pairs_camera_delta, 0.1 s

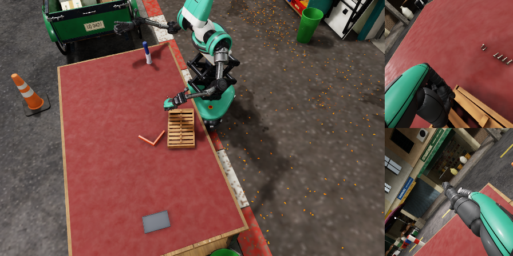R -546 -741 2085, -13 80 -59, -99 -11 6, 0, tips 64 96 80, 23 80 105, 5 84 111, -13 78 105, -32 68 91. L -151 -133 1934, 1 56 83, 90 36 -26, 0, tips 21 -44 81, 17 -48 125, 6 -44 74, -10 -40 66, -22 -38 60. Base. Camera 1579, -2 -56 -83

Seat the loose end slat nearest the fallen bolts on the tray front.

R: thumb thumb_x=+0 thumb_y=+0 thumb_z=+0 index index_x=-1 index_y=-1 index_z=+0 middle middle_x=+0 middle_y=+0 middle_z=+0 ring ring_x=+0 ring_y=+0 ring_z=+0 | L: position x=+0 y=+3 z=+4 thumb thumb_x=-1 thumb_y=-1 thumb_z=+1 index index_x=+0 index_y=+0 index_z=+0 ring ring_x=+0 ring_y=+0 ring_z=-1 little little_x=+0 little_y=+0 little_z=+0
